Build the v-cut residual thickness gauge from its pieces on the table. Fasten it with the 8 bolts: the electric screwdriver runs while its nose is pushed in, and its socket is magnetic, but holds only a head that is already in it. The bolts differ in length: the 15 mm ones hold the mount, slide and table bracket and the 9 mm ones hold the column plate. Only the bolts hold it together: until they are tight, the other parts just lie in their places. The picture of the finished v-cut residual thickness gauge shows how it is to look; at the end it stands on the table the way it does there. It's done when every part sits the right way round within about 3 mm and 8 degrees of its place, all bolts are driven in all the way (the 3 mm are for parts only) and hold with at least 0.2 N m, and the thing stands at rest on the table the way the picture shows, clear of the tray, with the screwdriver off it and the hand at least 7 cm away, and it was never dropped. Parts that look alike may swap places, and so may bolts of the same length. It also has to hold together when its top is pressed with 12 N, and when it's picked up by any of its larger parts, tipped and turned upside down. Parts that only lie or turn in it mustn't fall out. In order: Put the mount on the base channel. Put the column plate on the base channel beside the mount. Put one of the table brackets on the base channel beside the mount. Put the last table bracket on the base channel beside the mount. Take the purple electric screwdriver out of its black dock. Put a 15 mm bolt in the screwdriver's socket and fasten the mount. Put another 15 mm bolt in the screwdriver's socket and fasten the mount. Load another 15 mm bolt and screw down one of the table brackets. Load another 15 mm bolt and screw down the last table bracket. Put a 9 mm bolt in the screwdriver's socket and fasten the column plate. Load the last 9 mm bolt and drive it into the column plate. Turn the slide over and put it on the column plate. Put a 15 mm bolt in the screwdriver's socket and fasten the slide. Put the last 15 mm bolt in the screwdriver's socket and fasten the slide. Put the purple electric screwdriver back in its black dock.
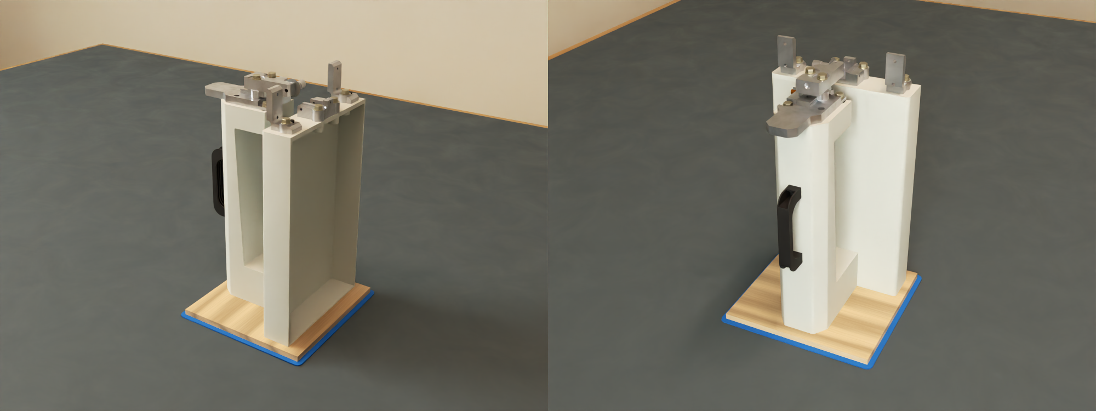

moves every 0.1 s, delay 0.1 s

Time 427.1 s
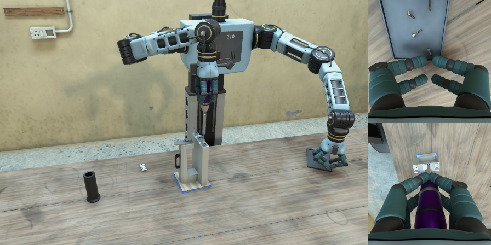C526 R519588473500600499523499403000t519494629i519505631m481511630r481489631e455555508 L647668486500600503595501470006t519511609i519489609m481489609r481511609e648576553

hold
hold
hold
hold
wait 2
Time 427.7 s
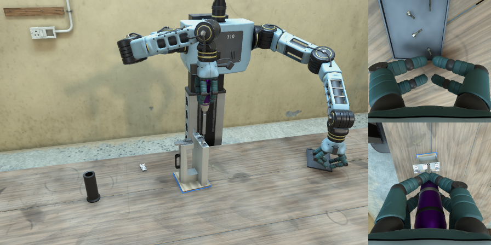C526 R519588473500600499523499403000t519494629i519505631m481511630r481489631e455555508 L647668486500600503595501470006t519511609i519489609m481489609r481511609e648576553

hold
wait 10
R500500501
R499501501
R499503501
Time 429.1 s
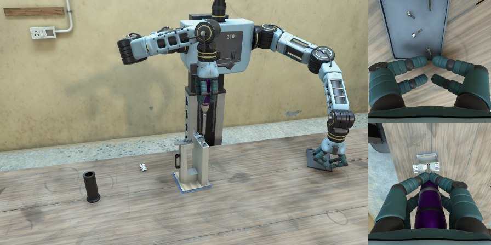C526 R519588473500600499523499403000t519494629i519505631m481511630r481489631e455555508 L647668486500600503595501470006t519511609i519489609m481489609r481511609e648576553

R499503501
R499503501
hold
R499501501
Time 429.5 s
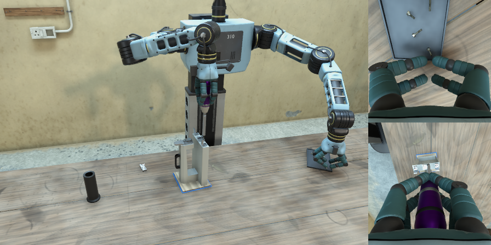C526 R519590473500600499523499403000t519494629i519505631m481511630r481489631e454555509 L647668486500600503595501470006t519511609i519489609m481489609r481511609e648576553

R500502501
R500503501
R500504501
R499503502
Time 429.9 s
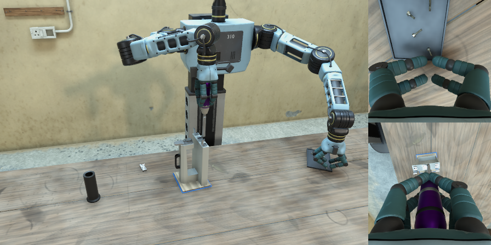C526 R519591473500600499523499403000t519494629i519505631m481511630r481489631e454556509 L647668486500600503595501470006t519511609i519489609m481489609r481511609e648576553

R499502502
hold
hold
R500499501
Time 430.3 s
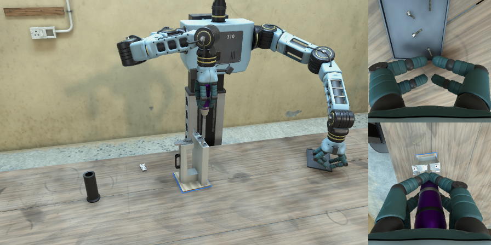C526 R519592473500600499523499403000t519494629i519505631m481511630r481489631e454556509 L647668486500600503595501470006t519511609i519489609m481489609r481511609e648576553

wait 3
R499499501
hold
R499501501
R499502501
R499503501
R499503501
R499503501
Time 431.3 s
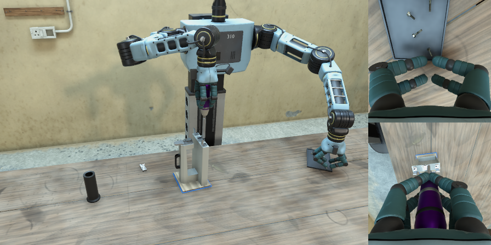C526 R519593473500600499523499403000t519494629i519505631m481511630r481489631e454557509 L647668486500600503595501470006t519511609i519489609m481489609r481511609e648576553

hold
hold
hold
R499503501
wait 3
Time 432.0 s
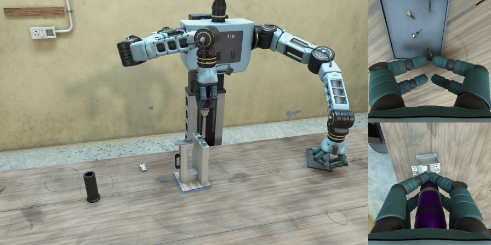C526 R519593473500600499523499403000t519494629i519505631m481511630r481489630e454557509 L647668486500600503595501470006t519511609i519489609m481489609r481511609e648576553

R500503501
hold
R499503501
hold
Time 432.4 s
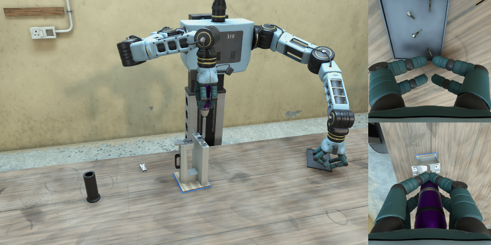C526 R519593473500600499523499403000t519494629i519505631m481511630r481489630e454557509 L647668486500600503595501470006t519511609i519489609m481489609r481511609e648576553

R499503500
hold
hold
R499503501
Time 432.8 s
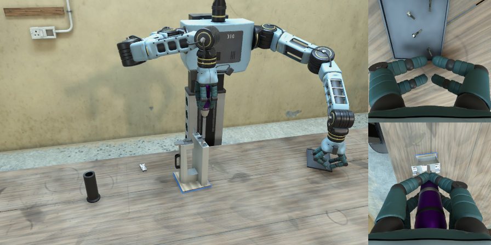C526 R519593473500600499523499403000t519494629i519505631m481511630r481489630e454557509 L647668486500600503595501470006t519511609i519489609m481489609r481511609e648576553

hold
R499503501
hold
hold
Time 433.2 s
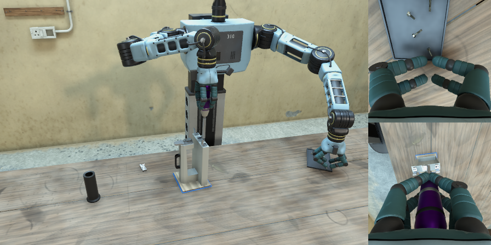C526 R519593473500600499523499403000t519494629i519505631m481511630r481489630e454557509 L647668486500600503595501470006t519511609i519489609m481489609r481511609e648576553

R499503501
hold
hold
hold
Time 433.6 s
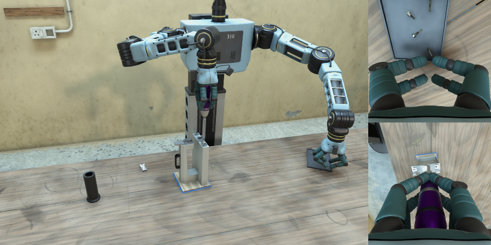C526 R519594473500600499523499403000t519494629i519505631m481511630r481489630e454557509 L647668486500600503595501470006t519511609i519489609m481489609r481511609e648576553

R499503501
hold
hold
R499504501
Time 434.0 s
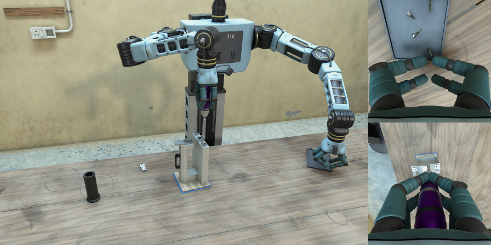C526 R519594473500600499523499403000t519494629i519505631m481511630r481489630e454557509 L647668486500600503595501470006t519511609i519489609m481489609r481511609e648576553

hold
hold
hold
hold
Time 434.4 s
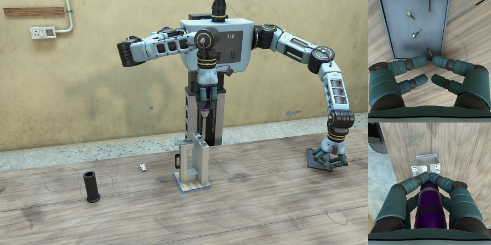C526 R519594473500600499523499403000t519494629i519505631m481511630r481489630e454557509 L647668486500600503595501470006t519511609i519489609m481489609r481511609e648576553

hold
R498503500
hold
R499503501
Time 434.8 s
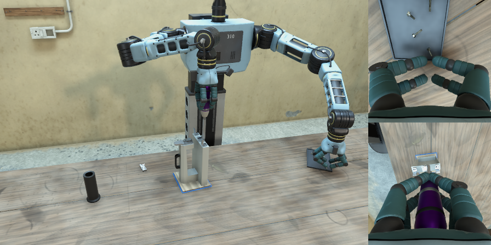C526 R519594473500600499523499403000t519494629i519505631m481511630r481489630e454557509 L647668486500600503595501470006t519511609i519489609m481489609r481511609e648576553

hold
R499503501
R499504501
hold
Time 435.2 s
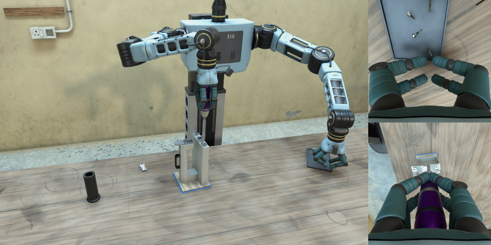C526 R519594473500600499523499403000t519494629i519505631m481511630r481489630e454557509 L647668486500600503595501470006t519511609i519489609m481489609r481511609e648576553

hold
hold
hold
hold
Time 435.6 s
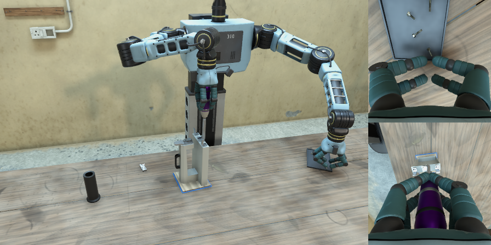C526 R519594473500600499523499403000t519494629i519505631m481511630r481489630e454557509 L647668486500600503595501470006t519511609i519489609m481489609r481511609e648576553

hold
hold
hold
hold
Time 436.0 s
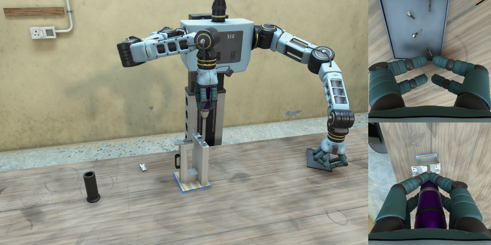C526 R519594473500600499523499403000t519494629i519505631m481511630r481489630e454557509 L647668486500600503595501470006t519511609i519489609m481489609r481511609e648576553

hold
hold
hold
hold
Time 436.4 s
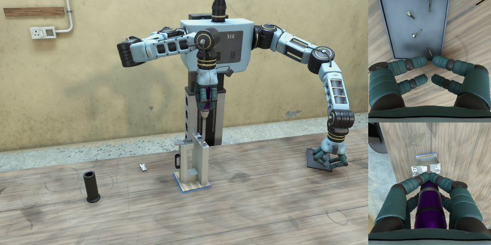C526 R519594473500600499523499403000t519494629i519505631m481511630r481489630e454557509 L647668486500600503595501470006t519511609i519489609m481489609r481511609e648576553

hold
hold
hold
hold
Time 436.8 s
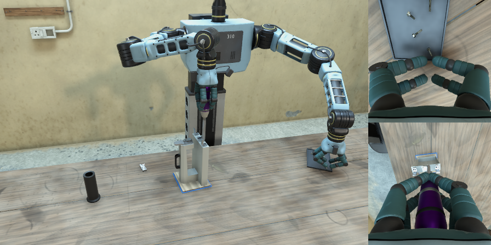C526 R519594473500600499524499403000t519493629i519505631m481511630r481489630e454557509 L647668486500600503595501470006t519511609i519489609m481489609r481511609e648576553

hold
R499503501
hold
hold
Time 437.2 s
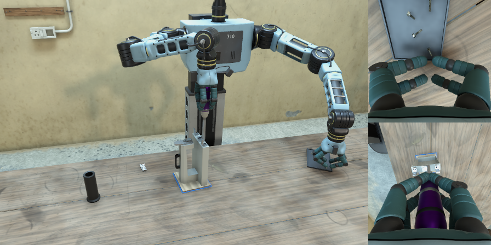C526 R519595473500600499523499403000t520493629i519505631m481511630r481489630e454557509 L647668486500600503595501470006t519511609i519489609m481489609r481511609e648576553

hold
hold
hold
hold
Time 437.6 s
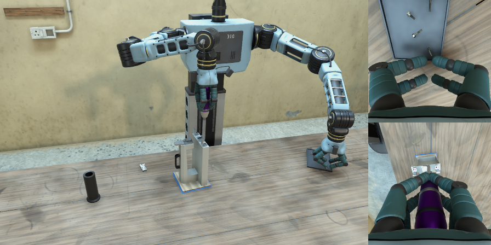C526 R519595473500600499523498403000t520493629i519505631m481511630r481489630e454557509 L647668486500600503595501470006t519511609i519489609m481489609r481511609e648576553

hold
hold
hold
hold
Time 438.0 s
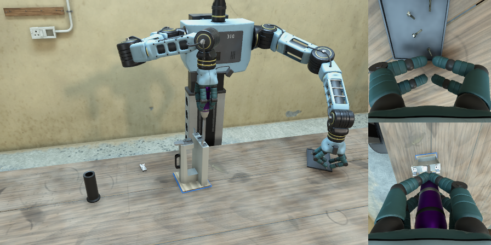C526 R519595473500600499523499403000t520493629i519505631m481511630r481489630e454557509 L647668486500600503595501470006t519511609i519489609m481489609r481511609e648576553

hold
hold
hold
hold
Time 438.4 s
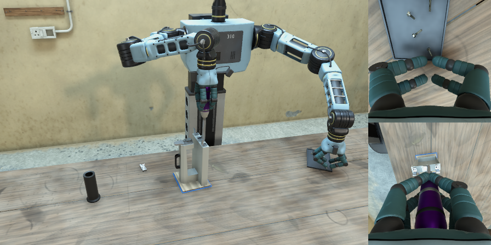C526 R519595473500600499523499403000t520493629i519505631m481511630r481489630e454557509 L647668486500600503595501470006t519511609i519489609m481489609r481511609e648576553

hold
hold
hold
hold
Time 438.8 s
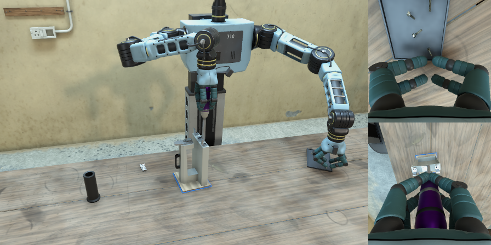C526 R519595473500600499523499403000t520493629i519505631m481511630r481489630e454557509 L647668486500600503595501470006t519511609i519489609m481489609r481511609e648576553

hold
hold
hold
hold
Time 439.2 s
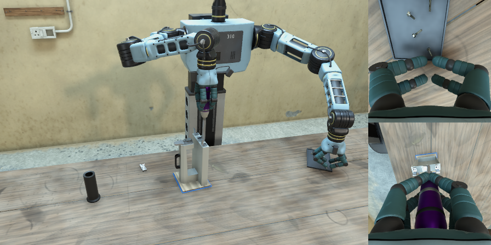C526 R519595473500600499523499403000t520493629i519505631m481511630r481489630e454557509 L647668486500600503595501470006t519511609i519489609m481489609r481511609e648576553

hold
hold
hold
hold
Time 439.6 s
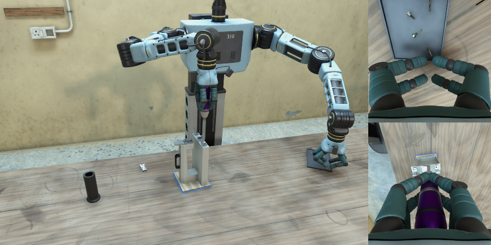C526 R519595473500600499523499403000t520493629i519505631m481511630r481489630e454557509 L647668486500600503595501470006t519511609i519489609m481489609r481511609e648576553

hold
hold
hold
hold
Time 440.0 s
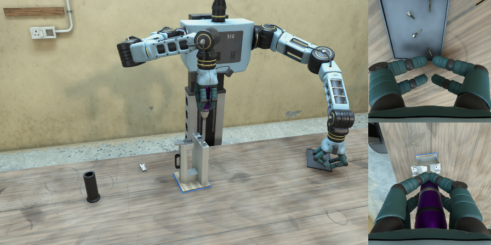C526 R519595473500600499523499403000t520493629i519505631m481511630r481489630e454557509 L647668486500600503595501470006t519511609i519489609m481489609r481511609e648576553

hold
hold
hold
hold
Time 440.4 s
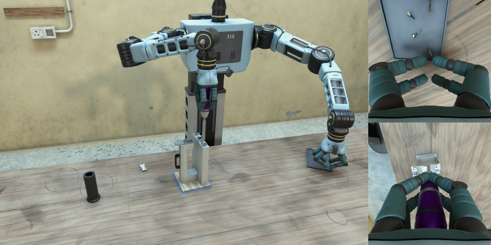C526 R519595473500600499523499403000t520493629i519505631m481511630r481489630e454557509 L647668486500600503595501470006t519511609i519489609m481489609r481511609e648576553

hold
hold
hold
hold
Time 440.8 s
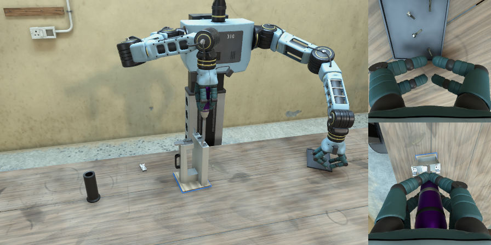C526 R519595473500600499523499403000t520493629i519505631m481511630r481489630e454557509 L647668486500600503595501470006t519511609i519489609m481489609r481511609e648576553

hold
hold
hold
hold
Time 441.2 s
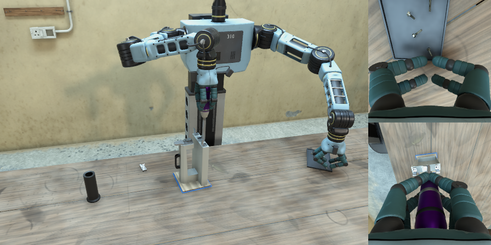C526 R519595473500600499523499403000t520493629i519505631m481511630r481489630e454557509 L647668486500600503595501470006t519511609i519489609m481489609r481511609e648576553

hold
hold
hold
hold
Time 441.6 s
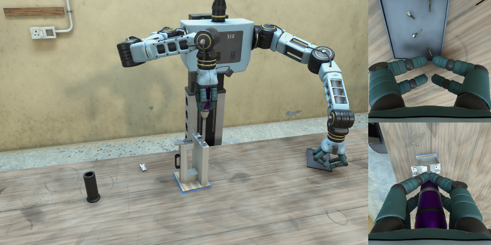C526 R519595473500600499523499403000t520493629i519505631m481511630r481489630e454557509 L647668486500600503595501470006t519511609i519489609m481489609r481511609e648576553

hold
hold
hold
hold
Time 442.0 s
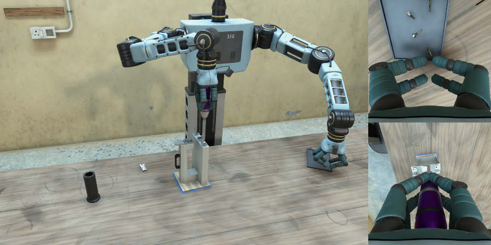C526 R519595473500600499523499403000t520493629i519505631m481511630r481489630e454557509 L647668486500600503595501470006t519511609i519489609m481489609r481511609e648576553

hold
hold
hold
hold
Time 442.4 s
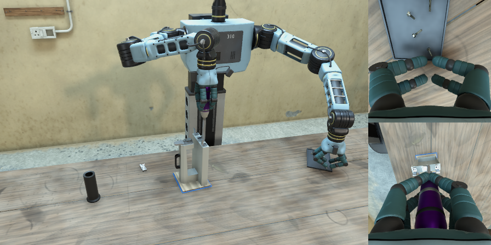C526 R519595473500600499523499403000t520493629i519505631m481511630r481489630e454557509 L647668486500600503595501470006t519511609i519489609m481489609r481511609e648576553

hold
hold
hold
hold
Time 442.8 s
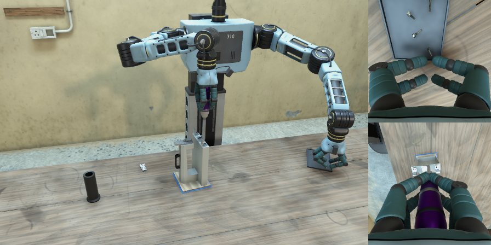C526 R519595473500600499523499403000t520493629i519505631m481511630r481489630e454557509 L647668486500600503595501470006t519511609i519489609m481489609r481511609e648576553

hold
hold
hold
hold
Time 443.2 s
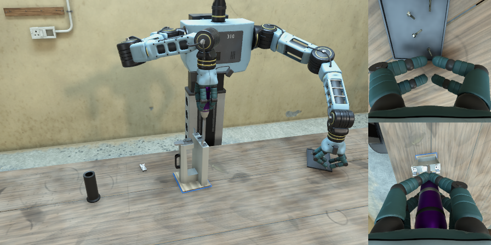C526 R519595473500600499523499403000t520493629i519505631m481511630r481489630e454557509 L647668486500600503595501470006t519511609i519489609m481489609r481511609e648576553

hold
hold
hold
hold
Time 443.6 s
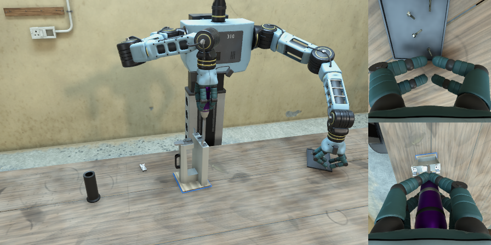C526 R519595473500600499523499403000t520493629i519505631m481511630r481489630e454557509 L647668486500600503595501470006t519511609i519489609m481489609r481511609e648576553

hold
hold
hold
hold
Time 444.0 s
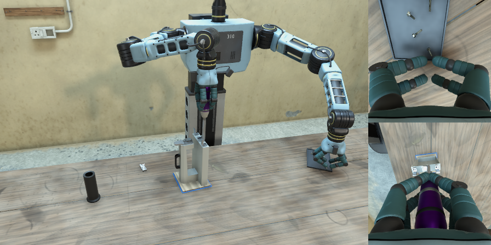C526 R519595473500600499523499403000t520493629i519505631m481511630r481489630e454557509 L647668486500600503595501470006t519511609i519489609m481489609r481511609e648576553

hold
hold
hold
hold
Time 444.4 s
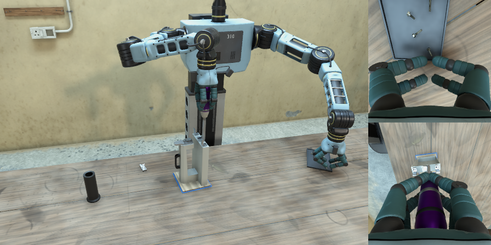C526 R519595473500600499523499403000t520493629i519505631m481511630r481489630e454557509 L647668486500600503595501470006t519511609i519489609m481489609r481511609e648576553

hold
hold
R499502501 L499501501
R499501500 L499504501
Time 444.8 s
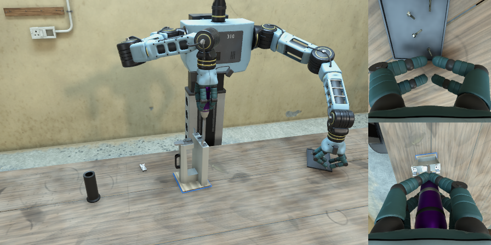C526 R519595473500600499523499403000t520493629i519505631m481511630r481489630e454557509 L647668486500600503595501470006t519511609i519489609m481489609r481511609e648576553

R499498500 L499508500
R499495500 L500513500
R499491501 L500516500
R499487501 L500516501
